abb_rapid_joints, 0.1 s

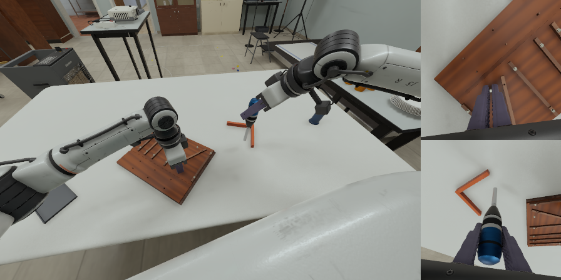R joints 101 81 -92 130 -101 67 -147, 460 -285 182, 51 18 -84, -33 95 0, 37. L joints 69 11 -77 94 69 -99 -6, 419 -5 31, 1 0 -100, 99 10 1, 6. Torso joints 291. Base. Head -20 50. Camera 143 -26 496, 60 -22 -77, -34 -94 0
T_ROB_R: MoveAbsJ [100.5,80.9,-91.8,130.0,-100.5,67.3,-146.8], vmax, fine, tool0;
T_ROB_R: g_MoveTo 37.5;
T_ROB_L: MoveAbsJ [68.8,11.1,-77.3,93.7,68.8,-99.3,-5.6], vmax, fine, tool0;
T_ROB_L: g_MoveTo 6.1;
Set_torso [291.1];
Set_base [0.0,0.0,0.0];
Set_head [-19.9,50.1];

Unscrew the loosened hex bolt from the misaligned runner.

T_ROB_R: MoveAbsJ [100.6,80.9,-91.7,130.0,-100.4,67.5,-146.9], vmax, fine, tool0;
T_ROB_R: g_MoveTo 27.4;
T_ROB_L: MoveAbsJ [66.9,10.5,-75.1,93.8,66.6,-101.2,13.1], vmax, fine, tool0;
T_ROB_L: g_MoveTo 5.3;
Set_base [0.0,0.1,0.0];
